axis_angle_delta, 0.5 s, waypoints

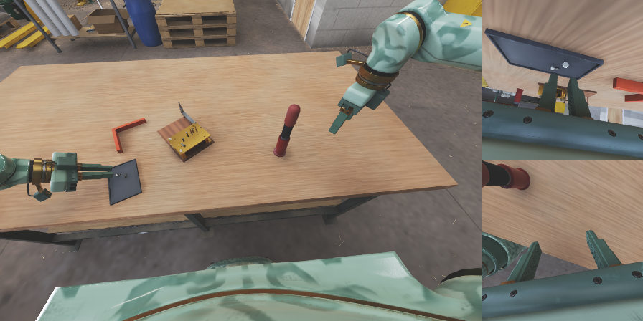R 487 -322 183, 1 0 -100, 61 -79 0, 70. L 467 410 42, 31 -66 -68, 90 43 0, 17. Base. Camera 174 -6 510, 54 -5 -84, -9 -100 0

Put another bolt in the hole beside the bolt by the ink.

right position: 0.0 0.0 0.0
left position: 0.2 -0.5 -2.0; rotation: 0.68 -0.43 0.60 0.1
